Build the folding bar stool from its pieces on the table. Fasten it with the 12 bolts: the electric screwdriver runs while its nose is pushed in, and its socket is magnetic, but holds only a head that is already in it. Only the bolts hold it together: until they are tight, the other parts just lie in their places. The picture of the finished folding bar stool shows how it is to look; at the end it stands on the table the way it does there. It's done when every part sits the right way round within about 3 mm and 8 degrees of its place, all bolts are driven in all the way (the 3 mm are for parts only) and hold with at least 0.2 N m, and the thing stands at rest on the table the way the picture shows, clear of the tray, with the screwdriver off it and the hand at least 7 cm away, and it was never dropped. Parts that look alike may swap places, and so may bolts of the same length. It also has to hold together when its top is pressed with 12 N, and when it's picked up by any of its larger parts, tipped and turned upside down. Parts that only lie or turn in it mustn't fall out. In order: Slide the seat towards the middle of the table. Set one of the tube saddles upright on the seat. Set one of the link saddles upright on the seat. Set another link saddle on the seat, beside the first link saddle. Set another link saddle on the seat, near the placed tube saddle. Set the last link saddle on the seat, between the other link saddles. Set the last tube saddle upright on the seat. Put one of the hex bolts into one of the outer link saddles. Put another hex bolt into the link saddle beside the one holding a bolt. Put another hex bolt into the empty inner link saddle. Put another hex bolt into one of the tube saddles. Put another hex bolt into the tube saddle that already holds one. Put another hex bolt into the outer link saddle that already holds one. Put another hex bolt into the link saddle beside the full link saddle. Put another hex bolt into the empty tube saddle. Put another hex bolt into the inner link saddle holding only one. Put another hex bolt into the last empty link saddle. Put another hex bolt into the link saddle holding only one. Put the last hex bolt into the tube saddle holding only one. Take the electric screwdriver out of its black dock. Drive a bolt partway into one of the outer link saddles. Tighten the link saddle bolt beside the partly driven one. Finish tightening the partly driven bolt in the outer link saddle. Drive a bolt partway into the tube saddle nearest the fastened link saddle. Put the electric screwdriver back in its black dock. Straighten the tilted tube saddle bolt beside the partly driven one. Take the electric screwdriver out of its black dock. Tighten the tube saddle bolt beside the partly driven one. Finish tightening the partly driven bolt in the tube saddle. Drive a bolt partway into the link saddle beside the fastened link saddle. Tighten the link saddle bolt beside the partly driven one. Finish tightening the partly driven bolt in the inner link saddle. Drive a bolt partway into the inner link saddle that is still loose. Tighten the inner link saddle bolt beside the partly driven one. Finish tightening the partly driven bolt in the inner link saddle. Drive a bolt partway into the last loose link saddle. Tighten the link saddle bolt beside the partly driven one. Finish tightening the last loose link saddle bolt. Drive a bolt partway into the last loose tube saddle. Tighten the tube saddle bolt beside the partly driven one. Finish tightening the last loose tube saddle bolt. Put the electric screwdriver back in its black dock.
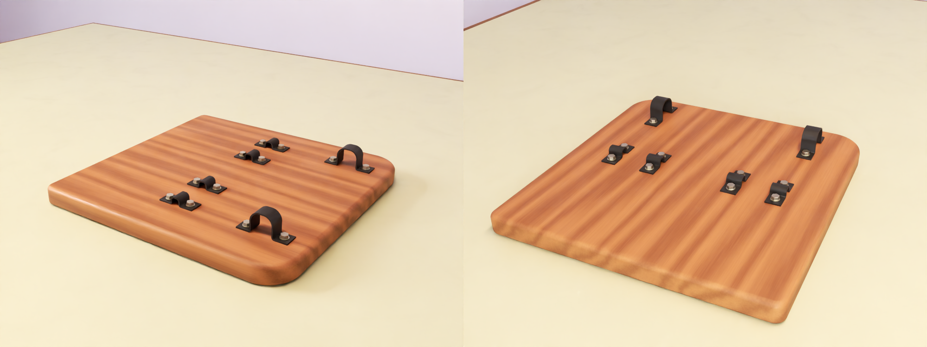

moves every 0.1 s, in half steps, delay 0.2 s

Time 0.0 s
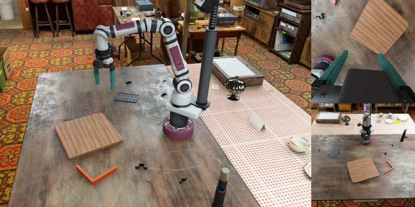C532 R442662540499600500414499552080

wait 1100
R492504498
R471514492497504503500
R448524486495506505500
R428534484492508508500
R414544481492510510500
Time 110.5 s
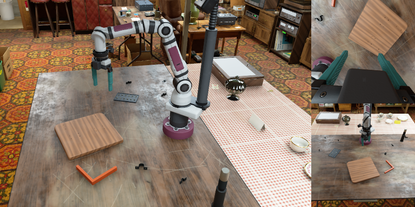C532 R438664539498600499415499553080

R408552480491512512500
R410556480491512512500
R412558481489514514500
R414560479489514514500
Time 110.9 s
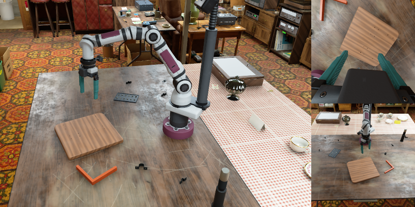C532 R421674535492599494419498559080

R414564479489514514500
R416566482489516514500
R418568484489516514500
R421570485486518515500
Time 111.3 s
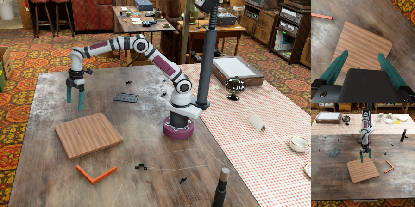C532 R403687530484598488426497567080

R425574488486518515500
R426574492486518515500
R428578494487520513500
R435580496487520513500
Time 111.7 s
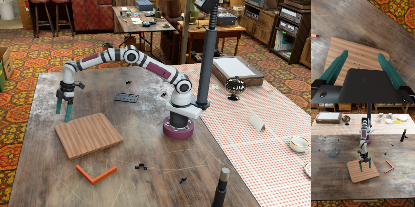C532 R387702527475595482435497576080

R445578500489518514500
R456572503491516512500
R472560504494510507500
R487542503
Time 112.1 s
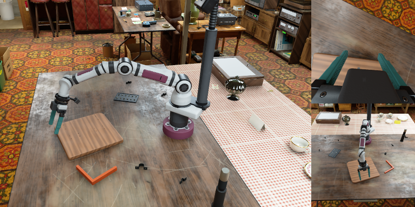C532 R375719527465591478445499584080

R494522501499502504500
hold
hold
hold
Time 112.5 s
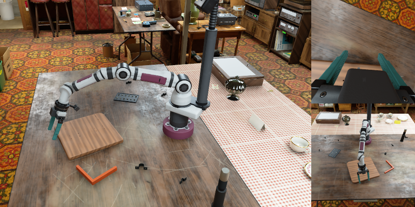C532 R372726527462590478448499586080

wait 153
R505512497
R508526493
R510534492
R511536494
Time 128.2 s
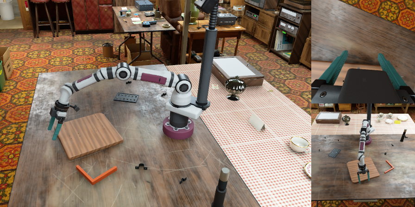C532 R373727527462590478448499586080

R515528499
R518518502
R517506506
R515502505
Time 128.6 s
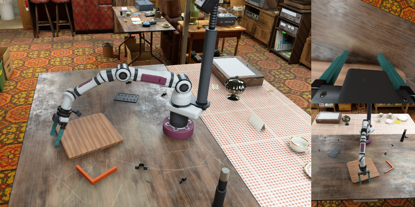C532 R375734526461590478448499586080

R517500506
R521500509
R526502512
R528502512
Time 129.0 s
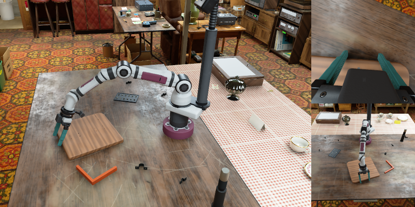C532 R378735527461589478449499586080

R532502513
R536502514
R536502514
R536504512
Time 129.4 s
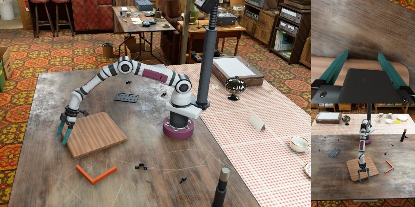C532 R383735529461589478448499586080

R538504512
R540502515
R538502514
R537502516
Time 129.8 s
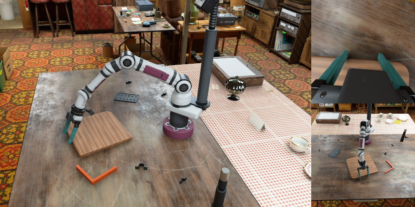C532 R390735532460589478448498585080

R536504514
R534504514
R534504512
R532504511
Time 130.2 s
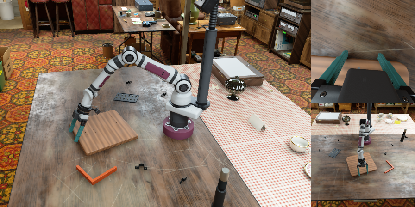C532 R397734535461589478448498585080

R530504511
R528504510
R525504509
R519504506
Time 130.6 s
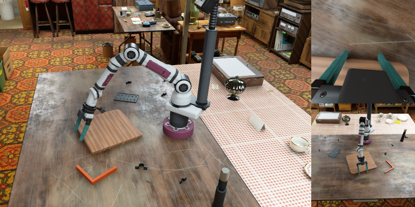C532 R403734537461589478448498585080

R514504503
hold
hold
R506506501
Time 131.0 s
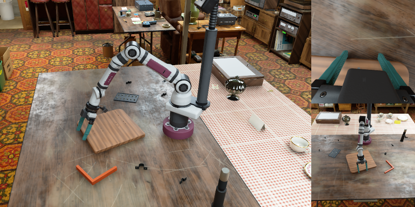C532 R406734538461589478448498585080

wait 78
R502498500
R496482499
R490468498
R486462497
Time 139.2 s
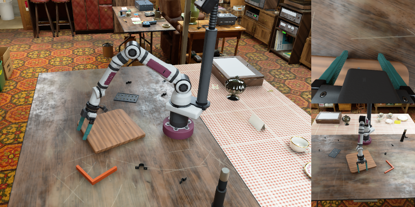C532 R406734538461589478448499585080

R494464490502498500500
R508464481510494502500
R527468469517486506460
R544470456524478511460
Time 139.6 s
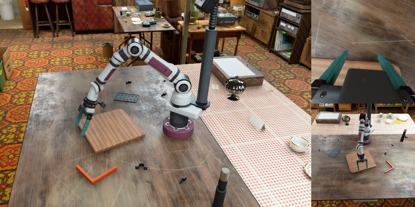C532 R405726537461590479447498585080

R554472440523474515460
R557476427517470518468
R553482428509470514500
R543488442506476510500
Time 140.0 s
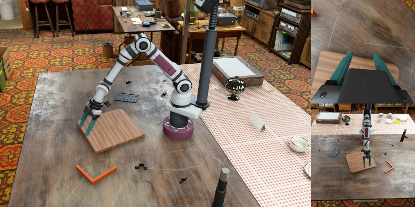C532 R414720527455588486436479574047

R535490452501482506500
R532492456499484506500
R542492450497480503500
R561496438493474503500
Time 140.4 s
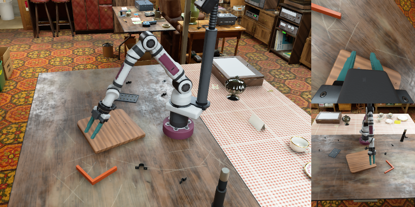C532 R423717516451585482427471562037

R577500429492468500500
R590506426491468496500
R595510433491470494500
R599512442492470490500
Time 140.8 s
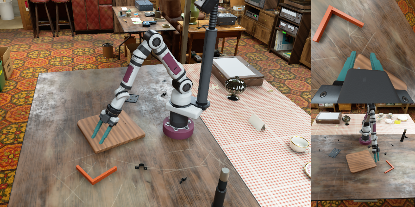C532 R436716503454583470417471548037

R601516450490470488500
R605522460491470484500
R605524468494472482500
R608524476494474480500
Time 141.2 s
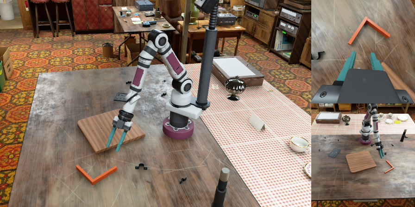C532 R456718492467584457407479531037

R606524484496476479500
R599528489498478479500
R577532492500482482500
R548536494499488487500
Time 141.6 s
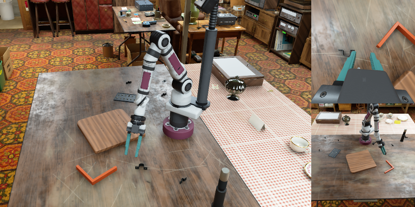C532 R478723487486586451401492515037

R523532497
R509518498
hold
hold
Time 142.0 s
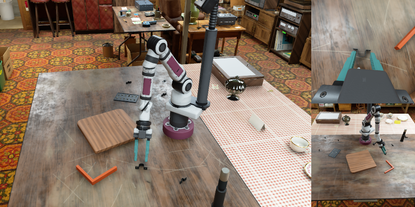C532 R487729486495586449400499508037

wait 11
R500502500
R500508498
R501516494
R502524492
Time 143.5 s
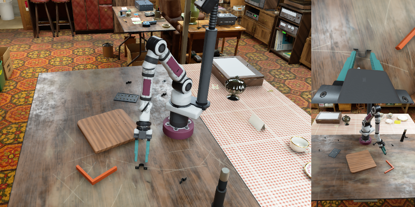C532 R487730486495586449400499508037

R502526492
R501522494
R501516496
hold
